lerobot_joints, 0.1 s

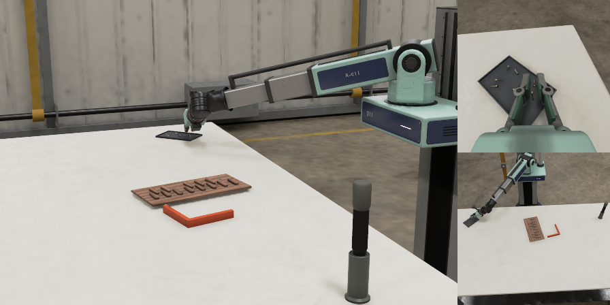R joints 37 76 128 129 -60 -55 -95, 593 -608 34, -6 -85 -53, -100 7 0, 12. Torso joints 600. Base. Camera 1272 1816 601, -31 -91 -26, -95 33 -1
{"j1.pos": 36.8, "j2.pos": 75.8, "j3.pos": 128.0, "j4.pos": 129.1, "j5.pos": -60.4, "j6.pos": -54.7, "j7.pos": -95.2, "grip.pos": 12, "t1.pos": 600.0, "forward.pos": 0.0, "left.pos": 0.0, "turn_left.pos": 0.0}

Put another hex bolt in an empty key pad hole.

{"j1.pos": 36.9, "j2.pos": 75.7, "j3.pos": 127.6, "j4.pos": 128.8, "j5.pos": -60.4, "j6.pos": -54.4, "j7.pos": -95.3, "grip.pos": 13, "t1.pos": 600.0, "forward.pos": 0.0, "left.pos": -0.2, "turn_left.pos": 0.0}
